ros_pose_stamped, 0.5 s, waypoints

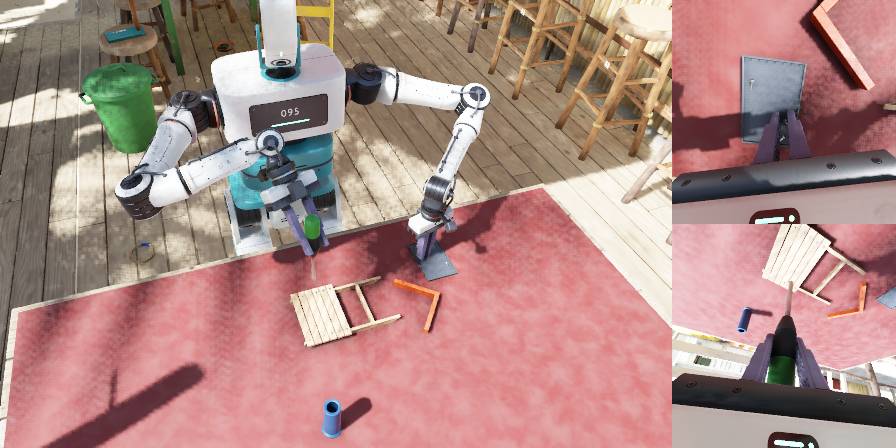R 465 -30 289, 60 23 -76, -34 94 1, 35. L 365 335 22, 0 -1 -100, 27 -96 0, 12. Base. Camera 1231 -249 1186, -66 23 -72, 32 95 1
right_pose: {position: {x: 0.4646, y: -0.0298, z: 0.2891}, orientation: {x: -0.162, y: 0.925, z: 0.064, w: 0.337}}
right_gripper: {position: 0.0350}
left_pose: {position: {x: 0.3647, y: 0.3352, z: 0.0222}, orientation: {x: 0.991, y: 0.134, z: -0.002, w: 0.002}}
left_gripper: {position: 0.0123}
base: {forward: 0.0000, left: 0.0000, turn_left: 0.000}

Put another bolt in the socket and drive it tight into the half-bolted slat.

right_pose: {position: {x: 0.4641, y: -0.0299, z: 0.2901}, orientation: {x: -0.162, y: 0.925, z: 0.064, w: 0.338}}
right_gripper: {position: 0.0000}
left_pose: {position: {x: 0.3655, y: 0.3356, z: 0.0131}, orientation: {x: 0.991, y: 0.134, z: 0.004, w: 0.003}}
left_gripper: {position: 0.0064}
base: {forward: -0.0002, left: 0.0000, turn_left: 0.000}
